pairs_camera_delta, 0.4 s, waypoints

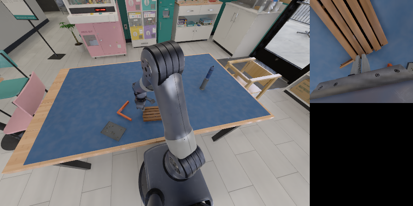R -88 45 775, 0 61 80, -17 79 -60, 6. Base. Camera 687, 0 -60 -80

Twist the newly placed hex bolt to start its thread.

position x=+0 y=+1 z=+2 rotation rx=+0.0 ry=+20.9 rz=+28.0 grip=-3 | base forward=+0 left=-1 turn_left=+0.0
